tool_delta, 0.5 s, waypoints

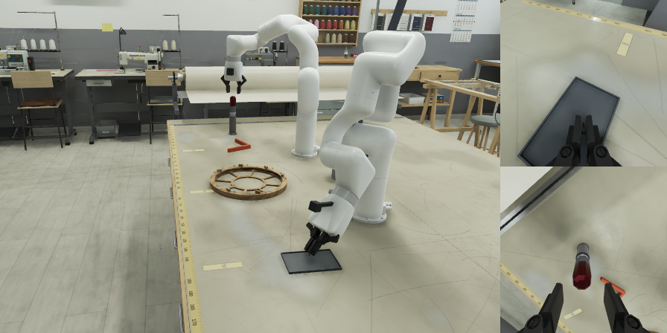R -83 391 2217, 0 100 0, 93 0 -37, 55. L 190 604 980, -55 71 -44, -63 0 78, 6. Camera 645, 1 35 93, 100 -2 0

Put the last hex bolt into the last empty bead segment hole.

R500500500 L542582503458500542494
